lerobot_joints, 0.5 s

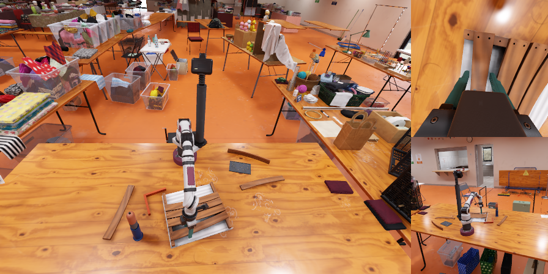R joints -50 63 60 -22 66 58, 358 399 29, 5 -3 -100, -41 -91 1, 48. Camera 667 728 979, -61 -50 -62, -66 75 5
{"j1.pos": -49.6, "j2.pos": 63.2, "j3.pos": 59.7, "j4.pos": -22.1, "j5.pos": 66.2, "j6.pos": 58.1, "grip.pos": 61}

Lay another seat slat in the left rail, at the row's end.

{"j1.pos": -49.6, "j2.pos": 62.1, "j3.pos": 59.9, "j4.pos": -22.5, "j5.pos": 67.0, "j6.pos": 57.9, "grip.pos": 63}
